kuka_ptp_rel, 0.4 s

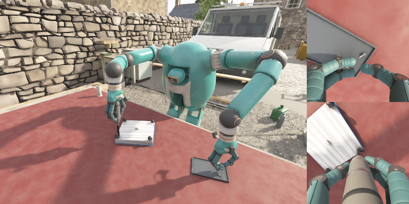R joints 101 26 -65 48 81 -92 38, 627 -59 914, 2 -1 -100, 100 7 2, 24, tips 0 -21 145, 12 21 146, -12 20 146. L joints 102 77 -118 88 -79 53 165, 488 440 788, -1 9 -100, -75 66 7, 8, tips 0 13 129, 12 -12 131, -12 -12 131. Torso joints 447. Base. Camera 1048 486 1312, -72 -55 -43, -61 79 2

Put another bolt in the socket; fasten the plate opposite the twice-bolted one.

R: PTP_REL {A1 0.31, A2 0.02, A3 0.15, A4 -0.03, A5 0.09, A6 -0.36, A7 0.02}
R: GRIP(9.5)
L: GRIP(8.0)
